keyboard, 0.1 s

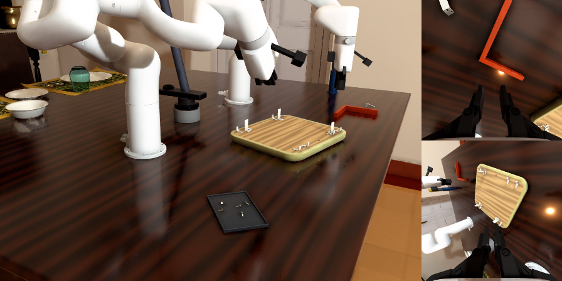R 148 205 1005, 34 71 61, -34 70 -62, 8. L 504 337 1524, 0 100 -1, -12 -1 -99, 28. Camera 454, 0 35 93, 100 0 0

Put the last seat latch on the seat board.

L> d19 w10 q3
